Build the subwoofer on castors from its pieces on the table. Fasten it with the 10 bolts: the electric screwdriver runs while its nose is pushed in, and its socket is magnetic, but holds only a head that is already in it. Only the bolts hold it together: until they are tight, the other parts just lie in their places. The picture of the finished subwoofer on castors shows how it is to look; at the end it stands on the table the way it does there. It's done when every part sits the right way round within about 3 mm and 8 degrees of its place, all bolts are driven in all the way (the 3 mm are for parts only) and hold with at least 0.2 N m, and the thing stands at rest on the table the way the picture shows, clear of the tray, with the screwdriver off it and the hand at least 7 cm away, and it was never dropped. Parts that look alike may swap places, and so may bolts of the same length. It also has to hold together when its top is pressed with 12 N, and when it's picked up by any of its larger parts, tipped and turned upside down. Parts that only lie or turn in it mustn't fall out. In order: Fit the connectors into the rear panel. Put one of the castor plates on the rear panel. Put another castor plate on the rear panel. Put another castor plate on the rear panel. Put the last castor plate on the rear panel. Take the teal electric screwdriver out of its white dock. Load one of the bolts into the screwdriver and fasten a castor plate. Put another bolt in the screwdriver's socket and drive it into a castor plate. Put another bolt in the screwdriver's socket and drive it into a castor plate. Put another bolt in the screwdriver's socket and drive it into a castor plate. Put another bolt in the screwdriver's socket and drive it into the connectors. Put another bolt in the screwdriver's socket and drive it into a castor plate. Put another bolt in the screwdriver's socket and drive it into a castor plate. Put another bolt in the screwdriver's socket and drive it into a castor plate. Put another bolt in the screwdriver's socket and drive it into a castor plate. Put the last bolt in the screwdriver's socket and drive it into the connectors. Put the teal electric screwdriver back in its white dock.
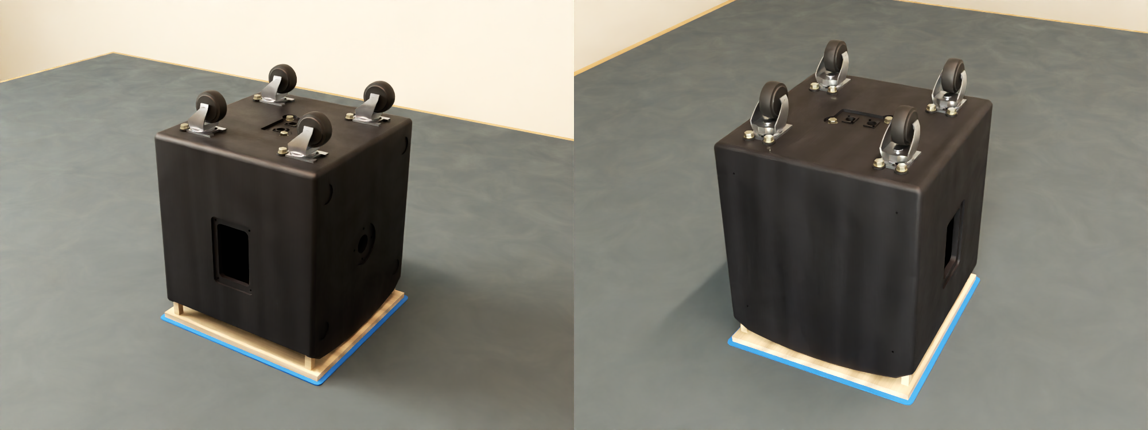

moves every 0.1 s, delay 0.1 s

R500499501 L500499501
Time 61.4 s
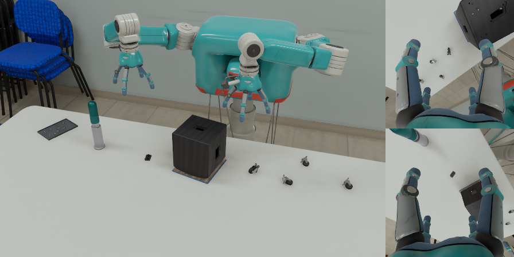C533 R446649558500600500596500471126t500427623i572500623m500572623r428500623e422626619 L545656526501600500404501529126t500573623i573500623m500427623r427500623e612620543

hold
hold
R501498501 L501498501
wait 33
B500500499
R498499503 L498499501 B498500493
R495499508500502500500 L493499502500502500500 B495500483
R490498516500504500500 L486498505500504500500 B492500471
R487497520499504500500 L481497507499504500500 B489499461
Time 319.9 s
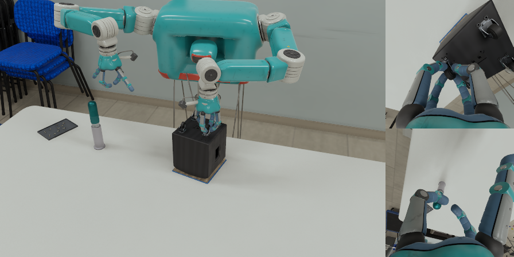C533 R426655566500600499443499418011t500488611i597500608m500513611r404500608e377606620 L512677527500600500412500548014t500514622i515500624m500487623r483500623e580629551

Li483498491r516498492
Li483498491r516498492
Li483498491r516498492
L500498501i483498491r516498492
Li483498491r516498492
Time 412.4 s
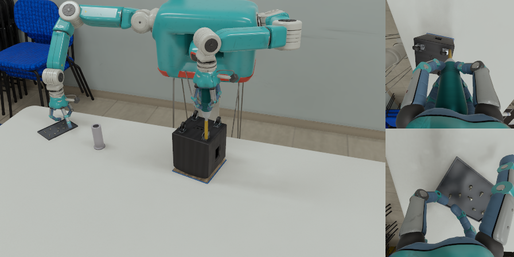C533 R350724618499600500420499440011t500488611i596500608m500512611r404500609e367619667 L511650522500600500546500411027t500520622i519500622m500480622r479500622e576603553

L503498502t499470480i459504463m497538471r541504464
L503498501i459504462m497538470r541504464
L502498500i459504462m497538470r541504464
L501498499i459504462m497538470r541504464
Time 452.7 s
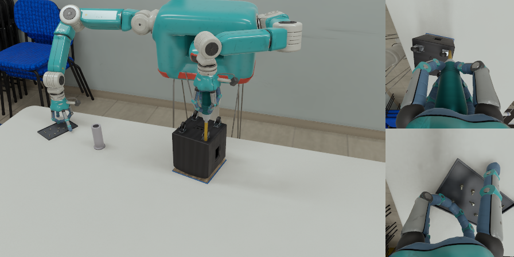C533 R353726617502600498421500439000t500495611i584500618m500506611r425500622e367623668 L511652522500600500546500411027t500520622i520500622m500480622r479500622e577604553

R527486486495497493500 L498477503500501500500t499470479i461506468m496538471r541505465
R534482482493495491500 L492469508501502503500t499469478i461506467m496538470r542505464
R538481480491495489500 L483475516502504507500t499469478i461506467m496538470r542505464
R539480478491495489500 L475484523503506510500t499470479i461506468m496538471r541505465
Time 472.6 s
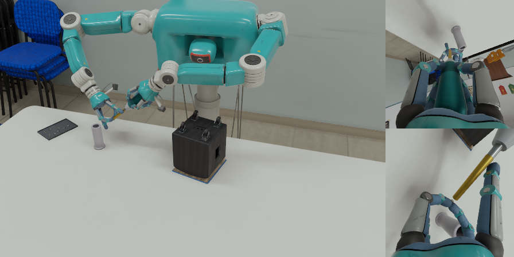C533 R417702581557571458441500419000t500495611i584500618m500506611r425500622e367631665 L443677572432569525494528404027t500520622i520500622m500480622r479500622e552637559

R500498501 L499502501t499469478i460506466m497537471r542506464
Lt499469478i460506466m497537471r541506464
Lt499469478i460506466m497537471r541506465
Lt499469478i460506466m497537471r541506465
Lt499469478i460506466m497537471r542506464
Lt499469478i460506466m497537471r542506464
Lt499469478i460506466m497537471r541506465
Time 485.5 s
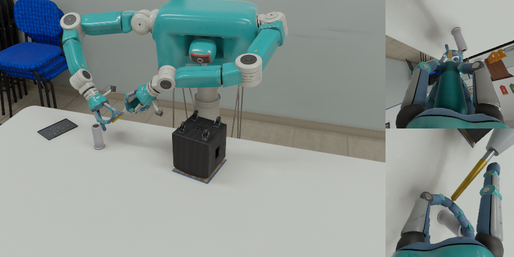C533 R415705582557571458441500419000t500495611i584500618m500506611r425500622e367631665 L440681573431568525493528404027t500520622i520500622m500480622r479500622e549637560

R501499501 Li460506466m498537471r541506465
Li460506466m498537471r541506465
Li460506466m498537471r542506465
Li460506466m498537471r542506465
Li460506466m498537471r542506465
Li460506466m498537471r541506465
Li460506466m498537471r541506465
Li460506466m498537471r542506465
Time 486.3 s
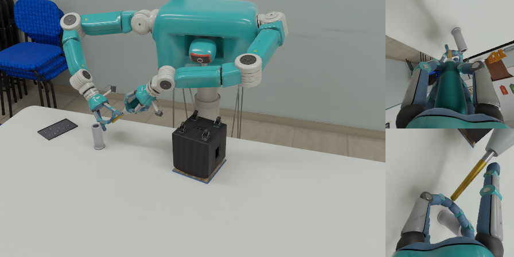C533 R415705582557571458441500419000t500495611i584500618m500506611r425500622e367631665 L440681573431568525493528404027t500520622i520500622m500480622r479500622e549637560

Li460506466m498537471r542506465
Li460506466m498537471r542506465
Li460506466m498537471r541506465
L500498501501499500500i460506466m498537471r541506465
L500498501506494498500i460506466m498537471r542506465
L500498501511489496500i460506466m498537471r542506465
L500498500513487495500i460506466m498537471r542506465
L500498500513487495500i460506466m498537471r541506465
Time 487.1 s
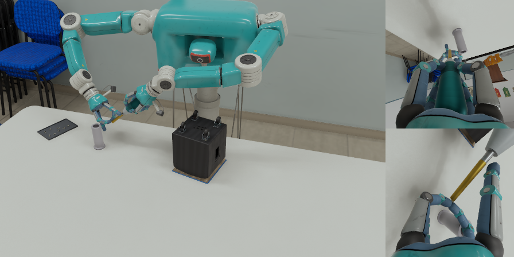C533 R415705582557571458441500419000t500495611i584500618m500506611r425500622e367631665 L440681573431568525505539408027t500520622i520500622m500480622r479500622e549637560

L500497501513487495500i460506466m498537471r541506465
Rt500508493m500489491 L500497502513487495500i460506466m498537471r542506465
L500498502513487495500i460506466m498537471r542506465
R500497501 L500498501513487495500i460506466m498537471r541506465
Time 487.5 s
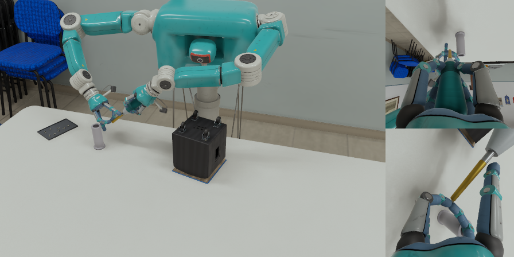C533 R415705582557571458441500419000t500495611i584500618m500506612r425500622e367631665 L440681573432568525525555420027t500520622i520500622m500480622r479500622e548636560

L500498501513487495500i460506466m498537471r541506465
R501498500 L500498500513487496500i460506466m498537471r541506465
L500498500513487496500i460506466m498537471r541506465
R501497501 L500498500513487495500i460506466m498537471r541506465
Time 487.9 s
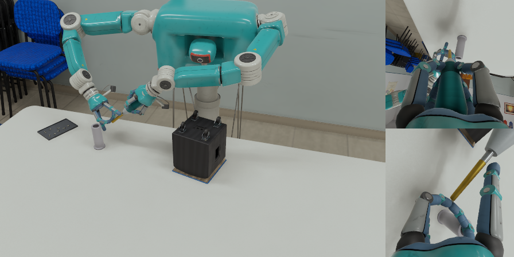C533 R415705582557571458441500419000t500496611i584500618m500506612r425500622e367631665 L440681572431568525544567440027t500520622i520500622m500480622r479500622e549636560

R500497501 L500498501513487495500i460506466m498537471r541506465
L500498502513487495500i460506466m498537471r541506465
R501499500 L500498501513487495500i460506466m498537471r541506465
L500497501512488496500i460506466m498537471r541506465
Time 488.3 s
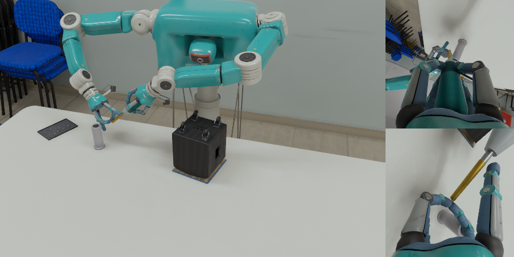C533 R415705582557571458441500419000t500496611i584500618m500506612r425500622e367631665 L440681573431568525559573464027t500520622i520500622m500480622r479500622e548635560

L500498501508492497500i460506465m498537471r541506465
R500497501 L501498501i460506465m498537471r541506465
Li460506465m498537471r541506465
Li460506466m498537471r541506466
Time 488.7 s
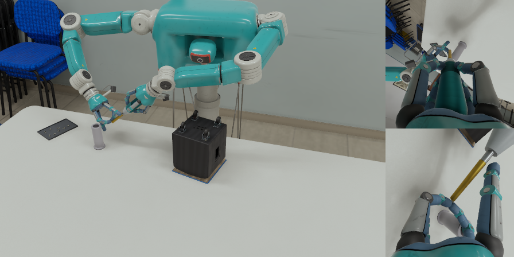C533 R415705582557571458441500419000t500496611i584500618m500506612r425500622e367631665 L440681573431568526564573477027t500520622i520500622m500480622r479500622e548634559

Li460506466m498537471r541506466e498492499
Rm500488491 Li460506466m498537471r541506465
Li460506466m498537471r541506465
Li460506466m498537471r541506465
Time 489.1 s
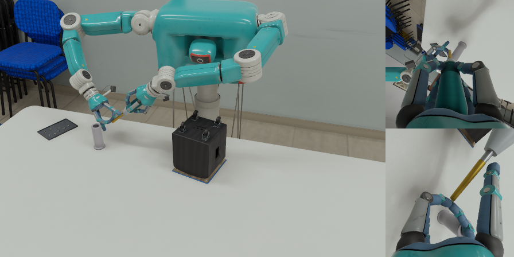C533 R415705582557571458441500419000t500495611i584500618m500506612r425500622e367631665 L440681573431568526564573477027t500520622i520500622m500480622r479500622e548632559

L500498501496504502500i460506466m498537471r541506466
L500498501490509504500i460506466m498537471r541506466
L500498501487512505500i460506466m498537471r541506465
L500498500486513505500i460506466m498537471r541506465
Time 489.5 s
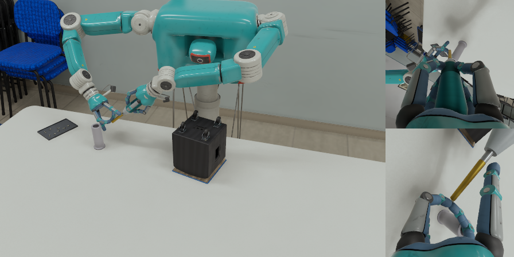C533 R415705582557571458441500419000t500495611i584500618m500506612r425500622e367631665 L440681573431568525559573464027t500520622i520500622m500480622r479500622e548633559

L499498500487514505500i460506466m498537471r541506465
L499497501487513505500i460506465m498537471r541506465
Rm500488490 L499498502486513505500i460506466m498537471r541506465
L500498502486513505500i460506465m498537471r541506465
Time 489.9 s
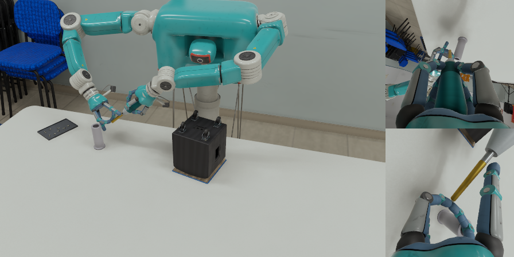C533 R415705582557571458441500419000t500496611i584500618m500506612r425500622e367631665 L440681572431568525544567440027t500520622i520500622m500480622r479500622e548634559

L500498502487513505500i460506465m498537471r541506465
L501498501487513505500i460506465m498537471r541506465
L500499501487513505500i460506465m498537471r541506465
L500499501487513505500i460506466m498537471r541506466
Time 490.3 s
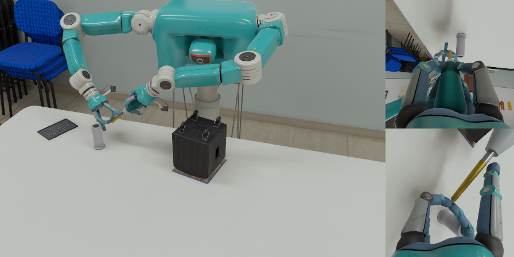C533 R415705582557571458441500419000t500496611i584500618m500506612r425500622e367631665 L440681573431568525525555420027t500520622i520500622m500480622r479500622e548635559

L500498501487513505500i460506466m498537471r541506466
L500497501487513505500i460506466m498537472r541506466
L499497501486513505500i460506466m498537471r541506465
L499498501486513505500i460506466m498537471r542506465
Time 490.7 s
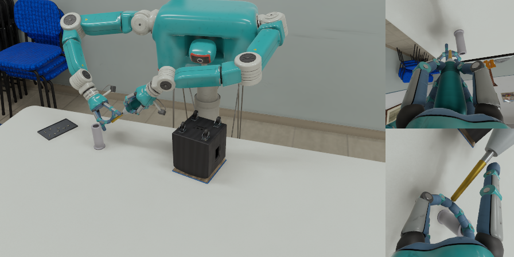C533 R415705582557571458441500419000t500496611i584500618m500506612r425500622e367631665 L440681573431568525502536407027t500520622i520500622m500480622r479500622e548636560

L500498501491509503500i460506466m498537471r541506465
Li460506465m498537471r541506465
Li460506465m498537471r541506465
Rt500507494 L500499502500500500500i460506465m498537471r541506465
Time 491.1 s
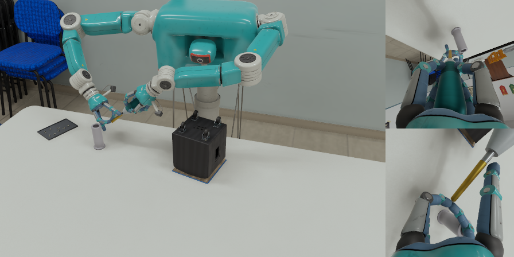C533 R415705582557571458441500419000t500496611i584500618m500506612r425500622e367631665 L440681572431568525493529404027t500520622i520500622m500480622r479500622e548636560

Li460506465m498537471r541506465e498494500
L500498501i460506466m498537471r541506466
Li460506465m498537471r541506466
Li460506465m498537471r541506465
